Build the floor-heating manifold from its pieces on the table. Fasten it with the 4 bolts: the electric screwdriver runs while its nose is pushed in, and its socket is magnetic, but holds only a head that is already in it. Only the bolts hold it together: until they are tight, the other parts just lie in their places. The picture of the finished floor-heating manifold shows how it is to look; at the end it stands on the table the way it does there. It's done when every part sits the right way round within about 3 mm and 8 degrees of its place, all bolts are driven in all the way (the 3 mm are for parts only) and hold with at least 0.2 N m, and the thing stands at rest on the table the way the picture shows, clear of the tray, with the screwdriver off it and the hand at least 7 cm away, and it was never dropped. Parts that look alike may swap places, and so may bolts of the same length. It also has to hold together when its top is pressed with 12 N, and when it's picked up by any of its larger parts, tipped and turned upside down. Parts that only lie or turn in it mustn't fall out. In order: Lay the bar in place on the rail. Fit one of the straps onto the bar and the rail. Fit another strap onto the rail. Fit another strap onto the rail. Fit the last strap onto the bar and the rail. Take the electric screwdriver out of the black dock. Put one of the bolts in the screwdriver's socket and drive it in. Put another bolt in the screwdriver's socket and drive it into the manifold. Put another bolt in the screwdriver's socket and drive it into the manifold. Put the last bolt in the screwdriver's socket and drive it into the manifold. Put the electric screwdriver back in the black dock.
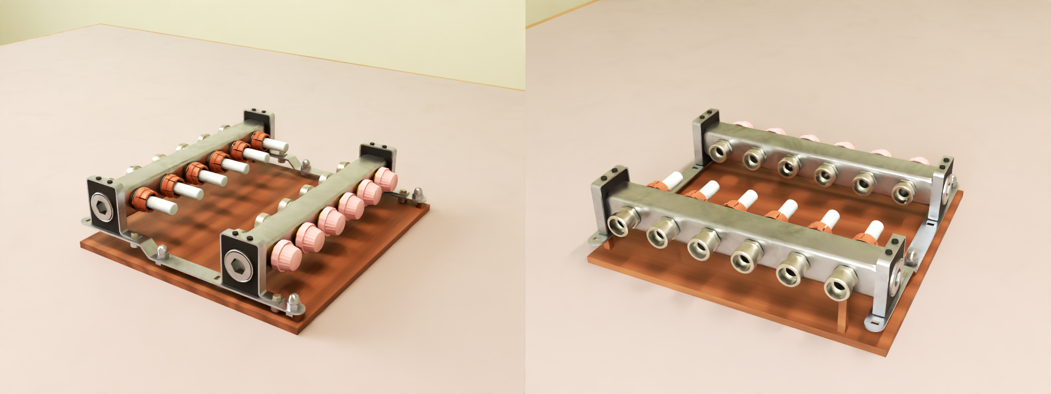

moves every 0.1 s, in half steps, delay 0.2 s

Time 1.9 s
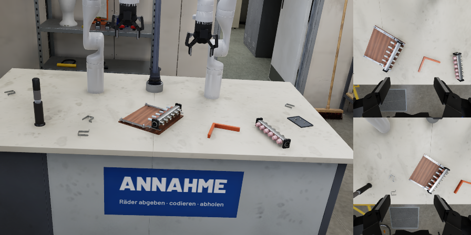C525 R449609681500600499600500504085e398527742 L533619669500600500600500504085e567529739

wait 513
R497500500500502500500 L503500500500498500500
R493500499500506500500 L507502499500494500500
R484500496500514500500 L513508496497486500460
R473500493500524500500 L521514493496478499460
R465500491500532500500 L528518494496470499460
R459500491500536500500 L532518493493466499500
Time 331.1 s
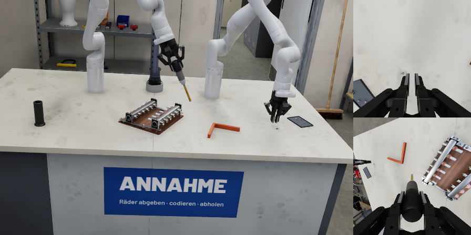C525 R508636671541591503409541503031e420535718 L628688659500600504400500496011e596552700

L509500506503536500500
L509500506503536500500
L510498507503536500500
L510500507504536499500
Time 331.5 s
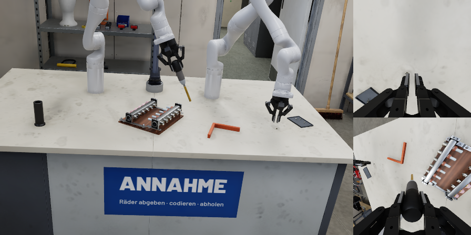C525 R508636671541591503409541503031e420535718 L630688660501600506403500523011e599553701

L509500506503534497500
L510500507501534499500
L510498507501536499500
L511498506503536497500
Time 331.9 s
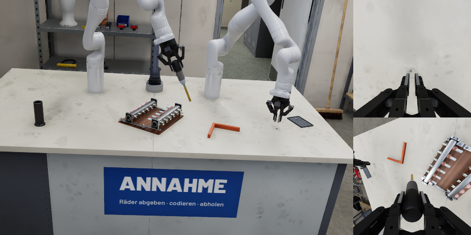C525 R508636671541591503409541503031e420535718 L632688661504600508412500547011e601553702

L509500506504536499500
L511500508501536499500
L511500508501536499500
L510500507503536497500
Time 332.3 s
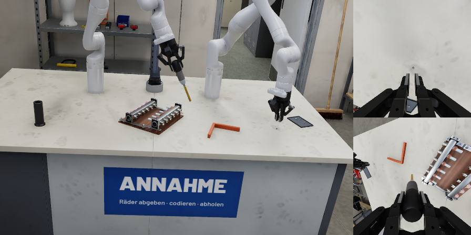C525 R508636671541591503409541503031e420535718 L634688662507599508427500569011e602552704

L509500506503534497500
L509506508501530499500
L507514504500524497500
L504524504501514499500
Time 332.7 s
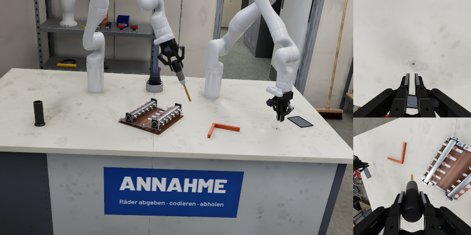C525 R508636671541591503409541503031e420535718 L636688664511599507447500585011e604552706

L501526501500506500500
L500520503
L501510501
L500504500
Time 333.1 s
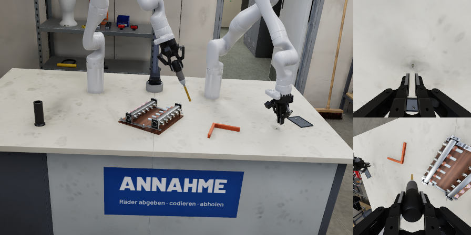C525 R508636671541591503409541503031e420535718 L637693665512599506455500590011e606553705

hold
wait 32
L500502500500502500500
L500504500500506500500
L499510501500510500500
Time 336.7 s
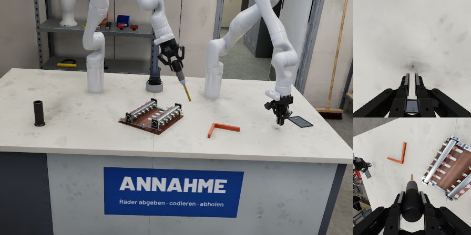C525 R508636671541591503409541503031e420535718 L637694665512599506456500590011e606554705

L499516501500514500500
L500520500500514500500
L500518500500510500500
L500516500
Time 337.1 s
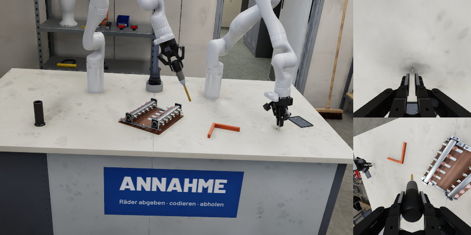C525 R508636671541591503409541503031e420535718 L637697665512599505464500593011e608555704

L500512500
L500508500
L500504500
hold
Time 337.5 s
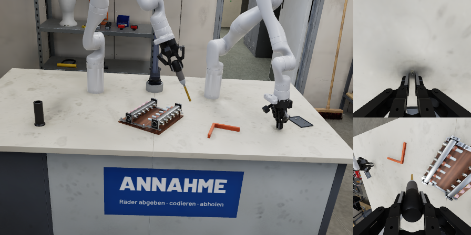C525 R508636671541591503409541503031e420535718 L637699665513599505466500594011e609556703

L500502500
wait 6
L500502500500500500489
hold
hold
hold
hold
hold
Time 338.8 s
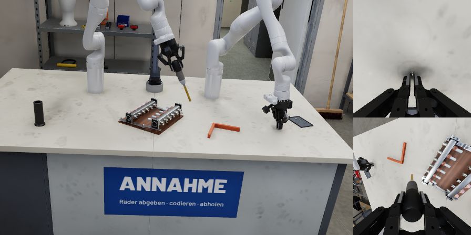C525 R508636671541591503409541503031e420535718 L637699665513599504466500594002e609556703

hold
hold
hold
hold
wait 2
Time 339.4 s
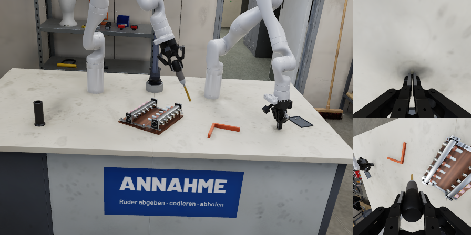C525 R508636671541591503409541503031e420535718 L637699665512599505466500594002e609556703

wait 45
R499496499 L500496500
R496494499 L500490500
L499474499
R499496499 L496464501
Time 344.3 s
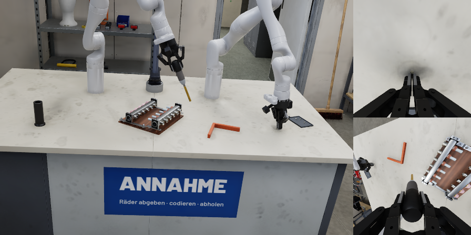C525 R508636671541591503409541503031e420535718 L637699665512599505466500594002e609556703

R501502499 L484462502499502504500
R501504499 L465470505497504509500
L442476502496506513500
L424484504495506517500
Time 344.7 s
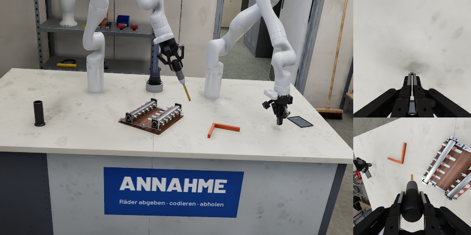C525 R508636670541591502409541503031e420535718 L636693665512599504466500594002e607553707

L412490504493506521500
L410492504492508523500
L408492502492508523500
L407494507495508523500
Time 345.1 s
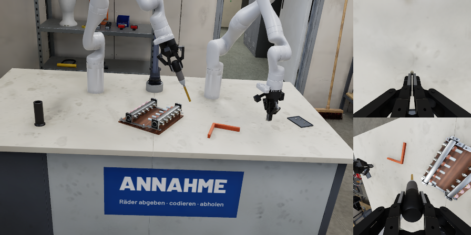C525 R508637670541591503409541503031e420535718 L621689666501600500470500595002e607548713

L405492505495508523500
L408492505495508523500
L405492505495508523500
L405494505495508523500e517506508
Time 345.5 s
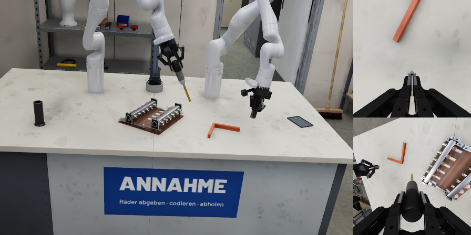C525 R508637670541591503409541503031e420535718 L601688667485599496476500597002e608547718

L404494507496508524500
L407492507495508526500
L407490507496508524500
L408490505496508524500
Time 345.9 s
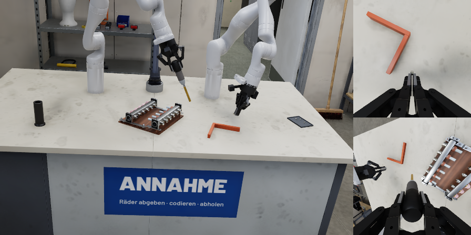C525 R508637670541591503409541503031e420535718 L582686669470595494482500598002e611547720

L405492505496508524500
L408494505496508524500
L408492505497508523500
L408490505497508523500
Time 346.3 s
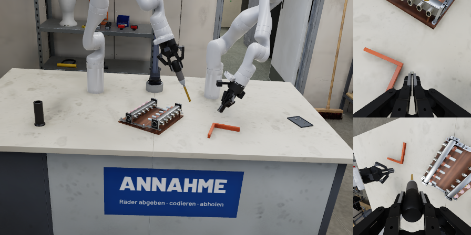C525 R508637670541591503409541503031e420535718 L562684670454589494488500599002e617551719

L411492505497508523500
L418494507497508520500e522538469
L439494505499504516500
L462496502499502510500
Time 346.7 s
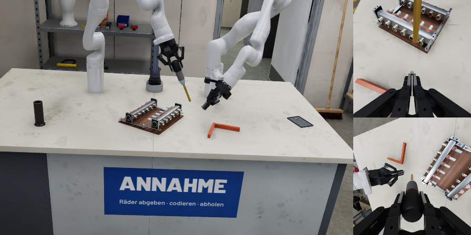C525 R508637670541591502409541503031e420535718 L543682672441580496494500600002e623558714

L484498499
L496500499500502503500
hold
hold
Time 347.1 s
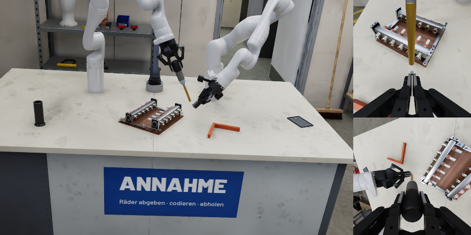C525 R508636670541591502409541503031e420535718 L534681672434575497496501600002e625563710

hold
hold
hold
hold
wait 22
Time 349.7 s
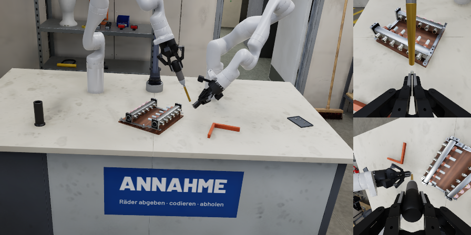C525 R508637670541591503409541503031e420535718 L534682672434575497497500600002e625564710

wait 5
R501500499
R504502499
R508508500
R511512503
R510512504
R509512503
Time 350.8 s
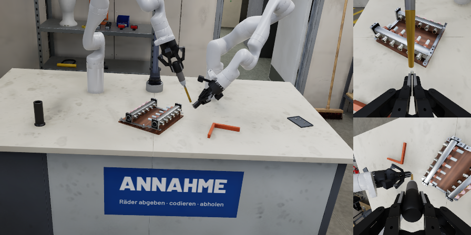C525 R509638670541591503409541503031e421535718 L534682672434575497497500600002e625564710

R507508501
R504508501
hold
R501502499
